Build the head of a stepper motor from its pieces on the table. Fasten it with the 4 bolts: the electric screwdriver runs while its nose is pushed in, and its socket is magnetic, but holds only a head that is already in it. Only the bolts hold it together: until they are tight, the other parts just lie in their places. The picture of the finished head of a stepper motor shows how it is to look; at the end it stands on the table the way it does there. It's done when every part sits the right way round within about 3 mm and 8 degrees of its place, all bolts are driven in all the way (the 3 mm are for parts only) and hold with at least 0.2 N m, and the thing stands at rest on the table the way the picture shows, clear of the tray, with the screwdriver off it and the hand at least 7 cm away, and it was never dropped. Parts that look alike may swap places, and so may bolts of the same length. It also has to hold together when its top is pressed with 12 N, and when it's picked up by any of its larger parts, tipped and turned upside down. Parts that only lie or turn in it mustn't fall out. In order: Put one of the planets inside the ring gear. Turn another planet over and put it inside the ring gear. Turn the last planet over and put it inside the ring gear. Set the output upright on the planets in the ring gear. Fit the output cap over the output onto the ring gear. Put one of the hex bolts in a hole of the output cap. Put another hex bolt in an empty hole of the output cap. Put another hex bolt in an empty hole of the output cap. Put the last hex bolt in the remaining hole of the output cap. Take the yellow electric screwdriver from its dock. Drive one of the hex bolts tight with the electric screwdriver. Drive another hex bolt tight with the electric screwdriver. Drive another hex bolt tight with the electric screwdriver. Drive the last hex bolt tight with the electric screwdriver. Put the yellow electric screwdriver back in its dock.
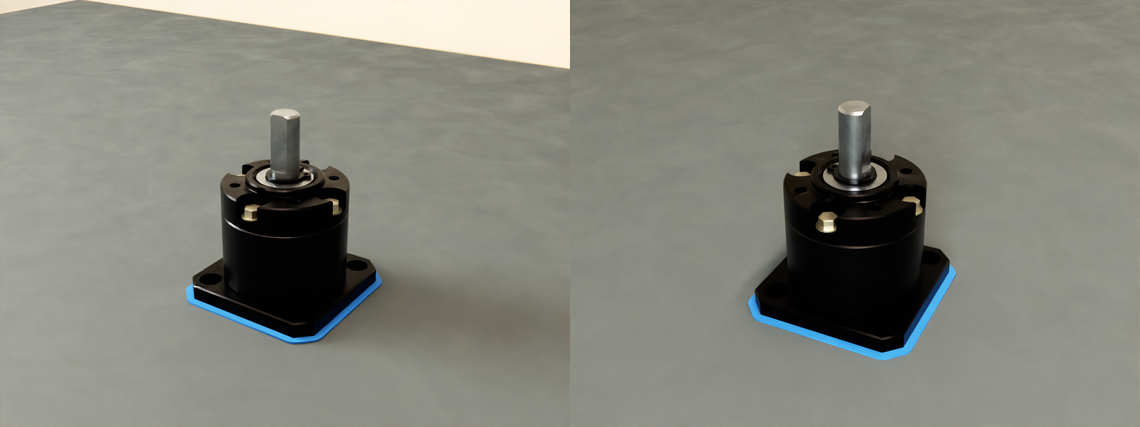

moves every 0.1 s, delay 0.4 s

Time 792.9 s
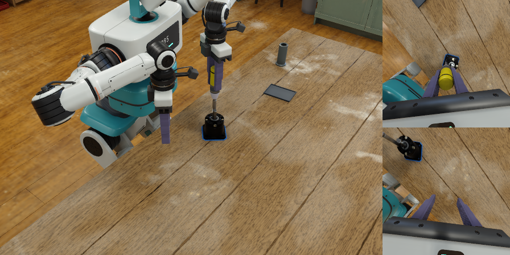C540 R479707487502600500505500400070e414654452 L518700542501600500544499410034e546632612

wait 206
L501508500
L501502500
L501492500
L501479501
L500467501
L503461506
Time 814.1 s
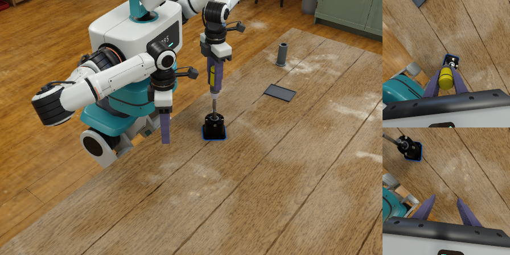C540 R479707487501600500505500400070e414654452 L518700542501600500544499410034e547633611

L508462512
L516469522
L522478531
L526486536
L528491538
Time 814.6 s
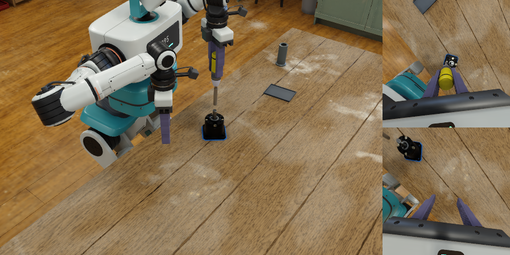C540 R479707487501600500505500400070e414653452 L520683545501600500544499410034e544628615

L528495539
L529497540e502508541
L529498540e496504542
L529498539
L528499538e493506537
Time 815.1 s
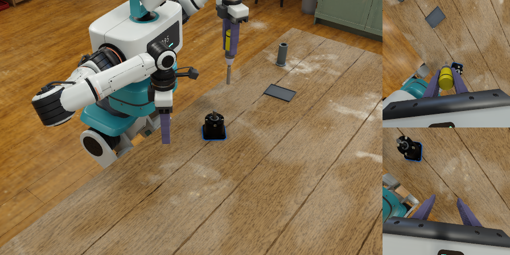C540 R479707487501600500505500400070e414654452 L534676564501600499544499410034e548631635

L528499539
L527497540e489506534
L529497539e487503531
L529497539e487504528
L529498539
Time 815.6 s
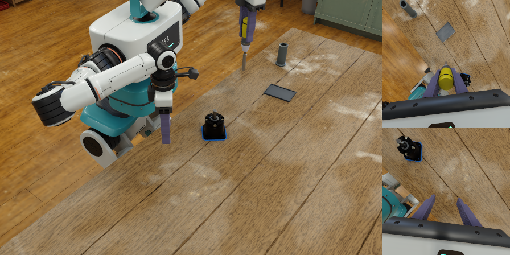C540 R479707487501600500505500400070e414654452 L550675586501600499544499410034e546635657

L528498539e491509522
L528498540e490507520
L529497540
L531497541e494507513
L531497540e491501510
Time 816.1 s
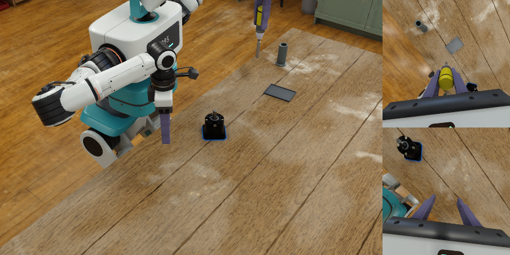C540 R479707487501600500505500400070e414654452 L565675608500600499544499410034e540639672

L529497538e492498507
L527498536e494498505
L527499534
L525501532e499501502
L522503531
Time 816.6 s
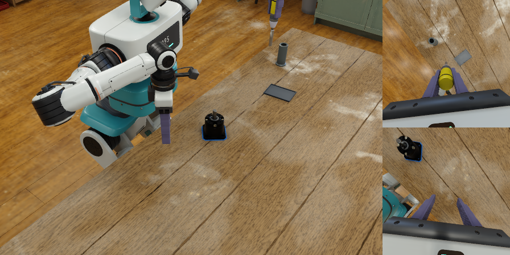C540 R479707487501600500505500400070e414654452 L581674630500600499544499410034e536642679

L520505528
L518508525
L515511519
L512514513
L507514507
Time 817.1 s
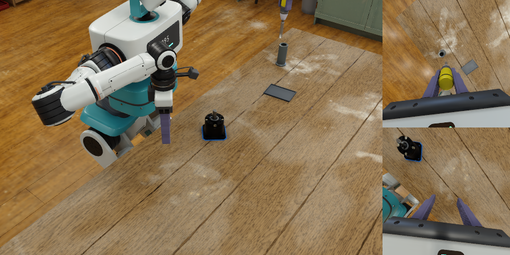C540 R479707487501600500505500400070e414653452 L594676648500600500544500410034e535643680

L502511502
L500505500
L500501499
hold
hold
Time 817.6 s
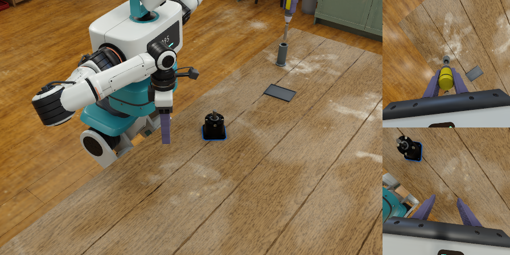C540 R479707487501600500505500400070e414653452 L599683655501600500544500410034e536647682

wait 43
L500502500
L500509501
L500518501
L499525500
L499529500
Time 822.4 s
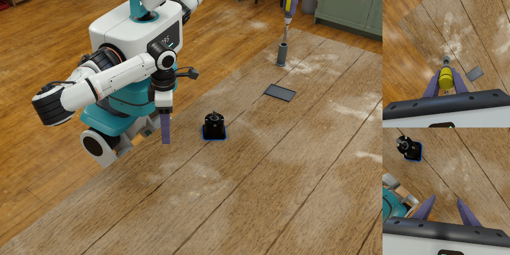C540 R479707487501600500505500400070e414653452 L599684654501600500544500410034e536647682

L499531500
L500528499
L501522500
L500516500
L499511499
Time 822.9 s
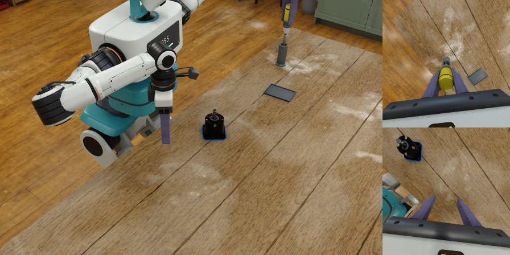C540 R479707487501600500505500400070e414653452 L599699655501600500544500410034e535655686

L500506499
L500502500
hold
hold
hold
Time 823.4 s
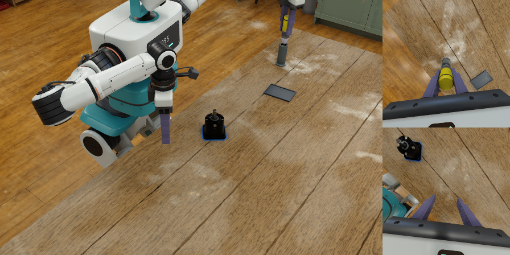C540 R479707487501600500505500400070e414653452 L599708654501600500544500410034e535659688

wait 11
L500500500
L500502500
L499504500
L499504500
L500504501e500507501
L500504501
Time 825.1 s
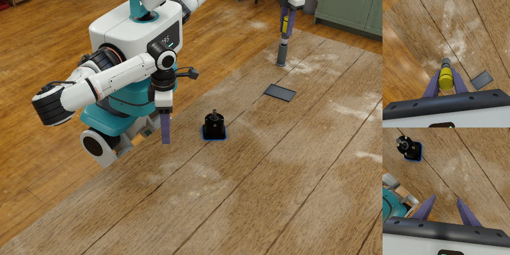C540 R479707487501600500505500400070e414653452 L599708654501600500544500410034e535659688

L499504501
L499503500
hold
hold
hold
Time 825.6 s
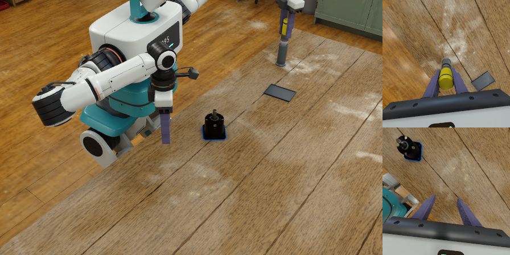C540 R479707487501600500505500400070e414654452 L599711655501600500544500410034e534662689

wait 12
L500500500500500500522
L500501500
hold
hold
hold
L500500500
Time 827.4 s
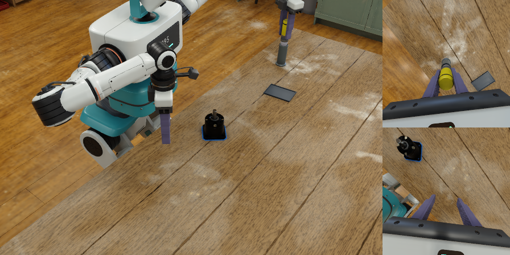C540 R479707487501600500505500400070e414654452 L599712655501600499544499410034e534662689

hold
L500496500
L500489500
L500480500
L500474501
L500470501
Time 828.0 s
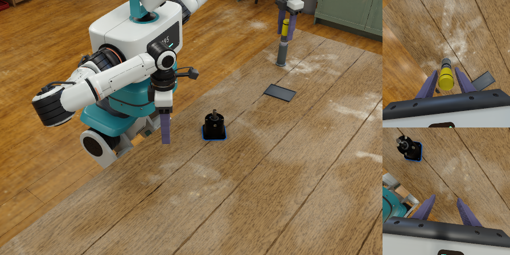C540 R479707487501600500505500400070e414654452 L599712655501600500544499410056e534662689

L500469501
L500471500
L500476499
L500482499
L500488499
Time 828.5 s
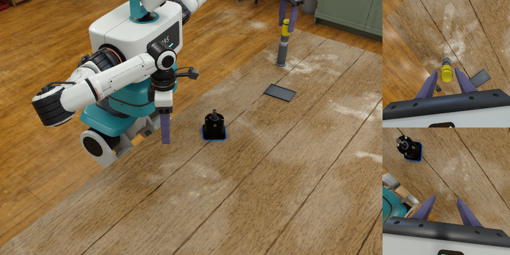C540 R479707487501600500505500400070e414654452 L599699655501600499544499410056e536657686

L500494500
L500498500
hold
hold
hold
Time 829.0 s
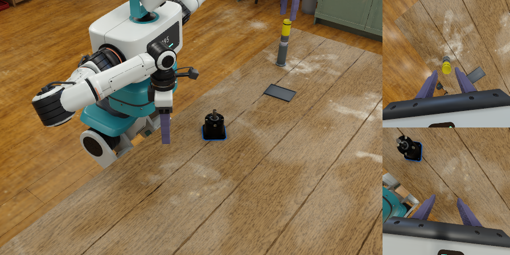C540 R479707487501600500505500400070e414654452 L599688655501600500544499410056e537653684

hold
hold
hold
hold
hold
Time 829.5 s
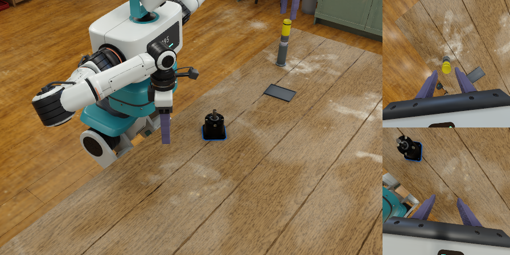C540 R479707487501600500505500400070e414654452 L599688655501600500544499410056e537653684

hold
hold
hold
hold
hold
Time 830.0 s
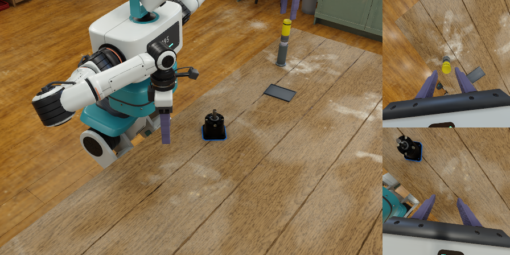C540 R479707487501600500505500400070e414654452 L599688655501600500544499410056e537653684

done
